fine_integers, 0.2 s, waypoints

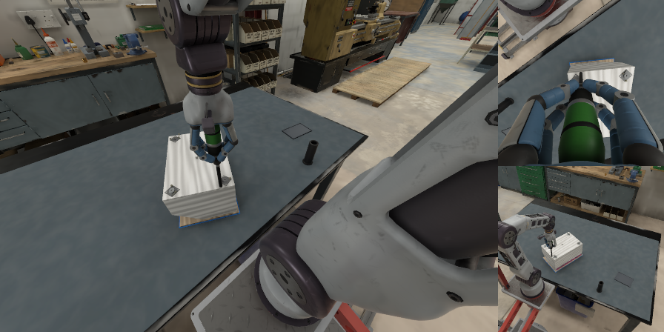R 579 -2 299, 2 2 -100, 49 87 3, 5, tips 18 -10 145, 18 11 145, -18 12 145, -18 -12 145. Base. Camera 291 138 570, 53 -45 -72, -65 -76 0
57923,-189,29914,7909,30272,373,453,1838,-999,14508,1842,1055,14492,-1842,1191,14519,-1842,-1189,14478,0,0,0

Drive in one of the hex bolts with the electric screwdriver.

57902,-189,29609,7899,30241,175,0,1470,1411,13104,2342,-2545,12096,-1342,-2714,11728,-1342,2699,11691,-11,-86,0
